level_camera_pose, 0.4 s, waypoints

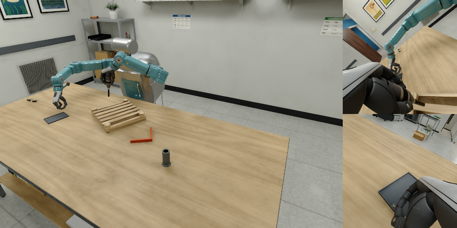R -828 723 1402, 37 93 2, -39 18 -90, 0, tips 18 40 106, 19 52 108, 7 45 62. L -446 509 1365, -10 99 3, 96 11 -25, 25, tips 18 -27 124, 23 -67 124, 5 -67 124. Base. Camera 761, -1 49 87, 100 2 0
R293681600537593502461518410000t500500500i500500500m500500500 L389627591490599503596511475025t500500500i500500500m500500500 B500500500

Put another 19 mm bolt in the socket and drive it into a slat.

R305675606556583501469523408000t501504498i501496497m500500501 L373623609475596509578525442010t501469488i498517494m500514495
